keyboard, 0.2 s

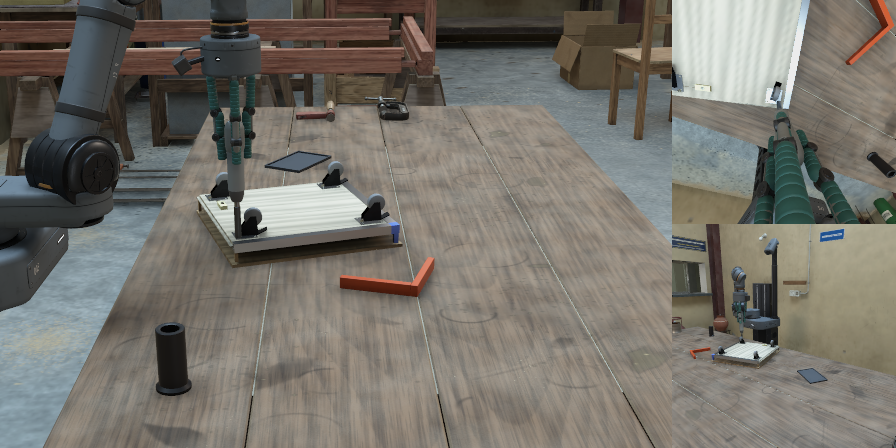R -176 451 1672, 1 100 -2, 94 -1 -33, 33. Base. Camera 649, 0 33 94, 100 1 0

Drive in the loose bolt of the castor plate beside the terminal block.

> r9 x14
